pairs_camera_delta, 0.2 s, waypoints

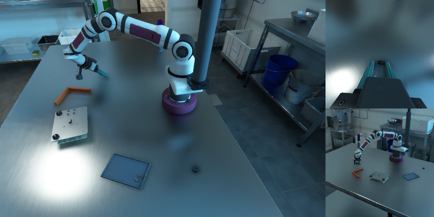R -353 -203 1051, 31 21 93, 86 36 -36, 32. Camera 588, 0 -73 -68

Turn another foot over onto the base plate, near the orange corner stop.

position x=+1 y=+0 z=+0 rotation rx=-0.1 ry=+0.0 rz=+0.0
